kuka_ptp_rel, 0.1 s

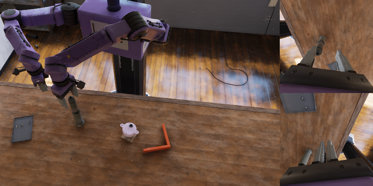R joints 96 62 88 116 -47 -113 -35, 449 -234 926, -2 1 -100, -80 -60 1, 10. L joints 135 -7 43 68 1 -91 -29, 528 -23 1020, -2 3 -100, 98 -19 -3, 60. Torso joints 688. Base. Camera 1067 488 1923, -58 -20 -79, -33 95 0

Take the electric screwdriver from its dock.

R: PTP_REL {A1 -1.75, A2 -1.65, A3 0.15, A4 -3.72, A5 -0.55, A6 -0.41, A7 -8.23}
R: GRIP(12.8)
L: PTP_REL {A1 -0.25, A2 0.75, A3 1.37, A4 0.82, A5 -1.49, A6 -0.02, A7 -4.60}
